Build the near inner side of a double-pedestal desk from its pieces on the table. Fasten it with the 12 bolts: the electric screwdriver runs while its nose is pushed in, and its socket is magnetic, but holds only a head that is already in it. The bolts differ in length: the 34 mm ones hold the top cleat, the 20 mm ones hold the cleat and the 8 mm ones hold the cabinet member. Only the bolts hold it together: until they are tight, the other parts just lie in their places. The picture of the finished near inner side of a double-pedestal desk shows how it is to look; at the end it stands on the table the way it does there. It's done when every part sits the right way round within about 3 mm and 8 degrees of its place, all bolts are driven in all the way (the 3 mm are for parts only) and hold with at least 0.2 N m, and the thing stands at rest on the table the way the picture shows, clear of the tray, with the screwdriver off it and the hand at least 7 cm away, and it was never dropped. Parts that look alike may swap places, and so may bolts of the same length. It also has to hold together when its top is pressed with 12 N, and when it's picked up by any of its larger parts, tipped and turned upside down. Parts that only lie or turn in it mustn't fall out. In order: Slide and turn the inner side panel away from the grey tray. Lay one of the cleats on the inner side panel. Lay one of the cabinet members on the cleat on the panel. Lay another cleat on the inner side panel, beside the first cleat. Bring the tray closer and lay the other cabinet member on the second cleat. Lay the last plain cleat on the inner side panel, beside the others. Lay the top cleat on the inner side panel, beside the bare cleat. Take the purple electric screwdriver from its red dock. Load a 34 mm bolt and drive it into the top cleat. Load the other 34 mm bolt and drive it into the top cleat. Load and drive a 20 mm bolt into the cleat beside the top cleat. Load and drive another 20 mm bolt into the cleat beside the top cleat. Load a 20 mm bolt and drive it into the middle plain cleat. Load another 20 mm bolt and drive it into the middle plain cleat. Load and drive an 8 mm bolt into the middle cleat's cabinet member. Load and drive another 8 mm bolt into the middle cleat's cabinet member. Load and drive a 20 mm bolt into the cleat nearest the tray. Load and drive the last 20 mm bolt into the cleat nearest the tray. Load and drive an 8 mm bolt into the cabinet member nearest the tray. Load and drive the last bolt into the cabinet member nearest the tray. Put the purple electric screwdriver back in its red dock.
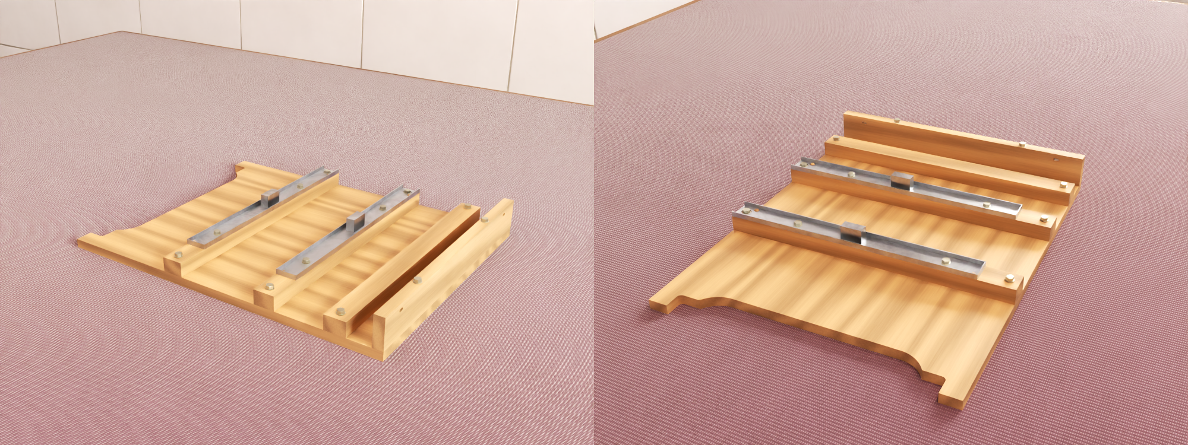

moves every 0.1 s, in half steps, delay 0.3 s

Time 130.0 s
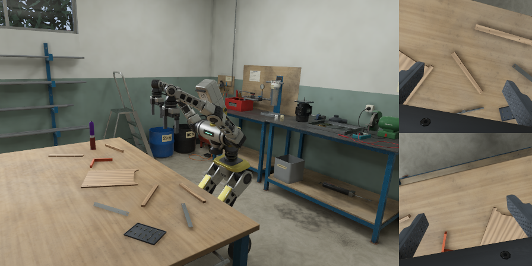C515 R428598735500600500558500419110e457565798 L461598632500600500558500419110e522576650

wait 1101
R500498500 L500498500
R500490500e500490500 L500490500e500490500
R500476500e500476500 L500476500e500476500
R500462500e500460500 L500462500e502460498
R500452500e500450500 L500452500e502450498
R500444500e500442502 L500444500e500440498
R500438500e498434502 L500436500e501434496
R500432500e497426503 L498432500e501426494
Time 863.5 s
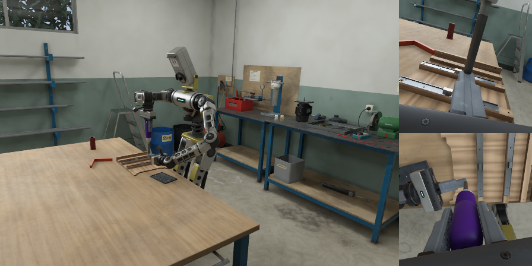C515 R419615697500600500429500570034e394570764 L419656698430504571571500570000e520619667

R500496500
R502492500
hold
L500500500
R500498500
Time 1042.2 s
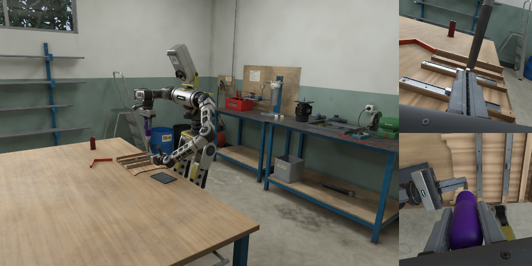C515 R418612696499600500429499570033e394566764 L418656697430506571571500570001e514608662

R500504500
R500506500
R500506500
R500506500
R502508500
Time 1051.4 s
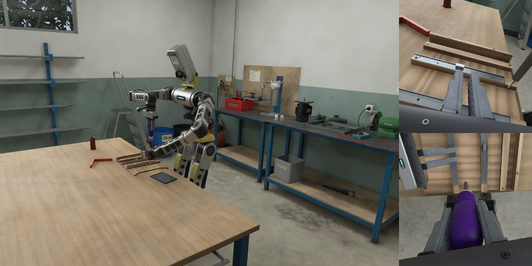C515 R419620726499600499429499570033e379572788 L404660710441538571577501564009e495599659

R500518535 L466512531483504486500
R500516520 L474514525486504489500
R502514511 L482514518490502492500
R502512502 L490516510
R500508500 L497518505
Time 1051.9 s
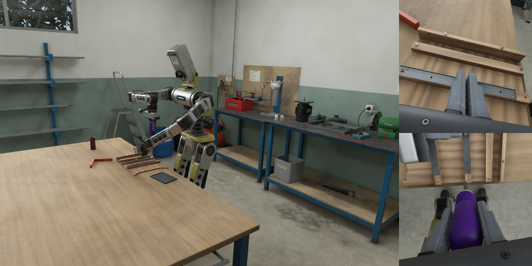C515 R419625739499600500429499570033e376575797 L394663721451558566581500559003e475590664

L502518502498502500500
L502514500
L500510500500500500500
L500506500
L500504500
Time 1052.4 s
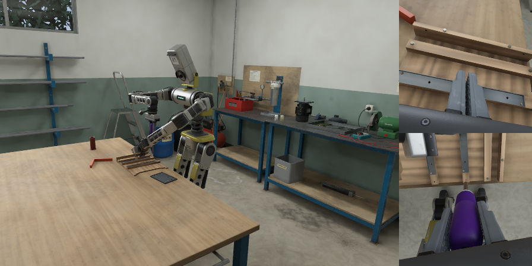C515 R419628739499600500429499570033e376576797 L392668723454562564581500558003e472591666

hold
L500500500
hold
hold
hold
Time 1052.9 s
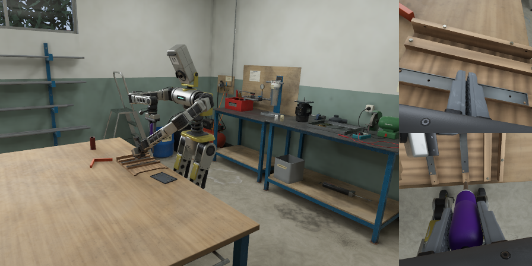C515 R419628740499600500429499570033e376576797 L392669723454561564581500558003e472592667

hold
hold
hold
hold
hold
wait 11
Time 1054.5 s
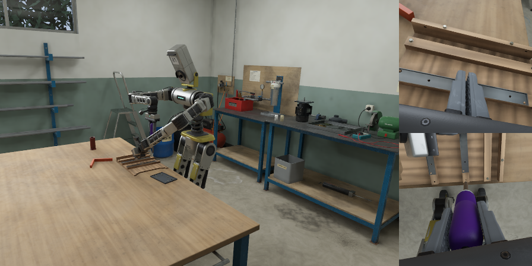C515 R419628740499600500429499570033e376576797 L392669723454561564581500558003e472592667

hold
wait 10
R500502500
R498506500
R498508500
R498508500
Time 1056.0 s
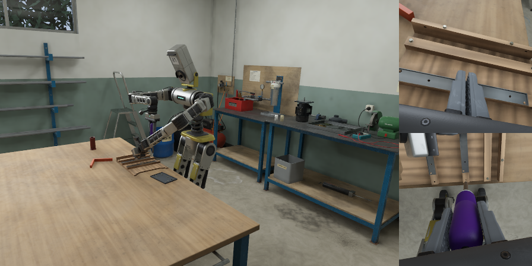C515 R419628739499600500429499570033e376576797 L392669723454561564581500558003e472592667

R498506500
R498504500
R500504500
R500504500
R500504500e500494500
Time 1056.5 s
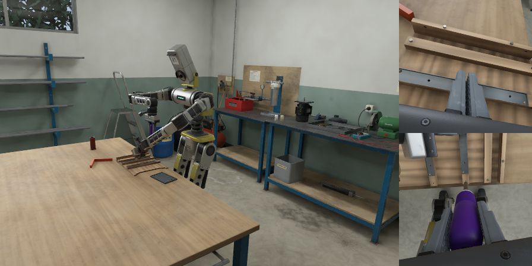C515 R418630739499600500429499570033e376577798 L392669723454561564581500558003e472592667

R500504500
R500504500
R500506500
R500508500
R500508500
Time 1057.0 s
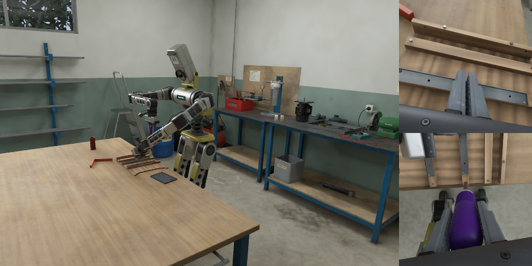C515 R418632739499600500429499570033e376577798 L392669723454561564581500558003e472592667

R500508500
R500508500
R500508500
R500510502
R500498500
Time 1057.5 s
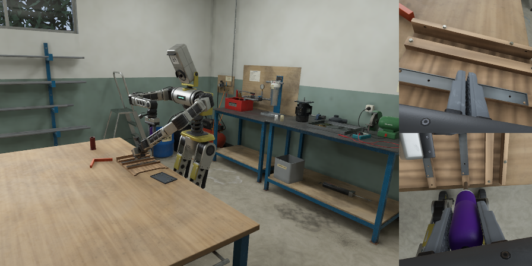C515 R418634739499600500429499570033e377579798 L392669723454561564581500558003e472592667

hold
hold
hold
hold
hold
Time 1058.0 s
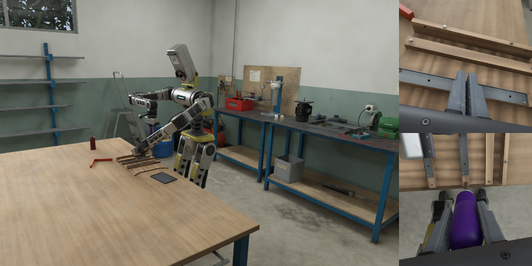C515 R418634739499600500429499570033e377579798 L392669723454561564581500558003e472592667

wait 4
R500502502
R500506502
R500510500
R500510500
R500510500
hold
R500510502
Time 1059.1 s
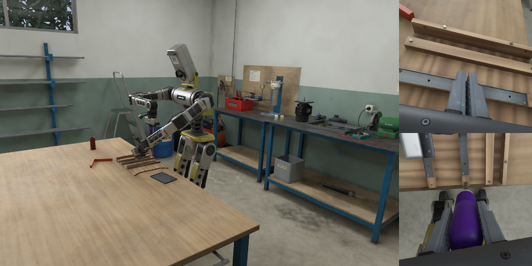C515 R418635739499600500429499570033e377579798 L392669723454561564581500558003e472592667

R498510502
R498512500
R500512500
hold
R500512502
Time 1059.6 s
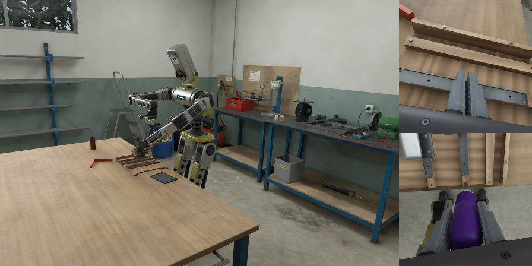C515 R418636739499600500429500570033e377579798 L392669723454561564581500558003e472592667

hold
R498514502
hold
hold
R500512500
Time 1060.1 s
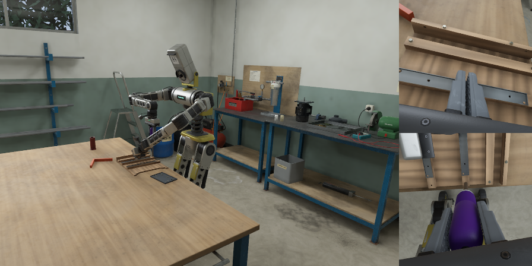C515 R418636739499600500429499570033e377579798 L392669723454561564581500558003e472592667

hold
hold
R500512502
hold
hold
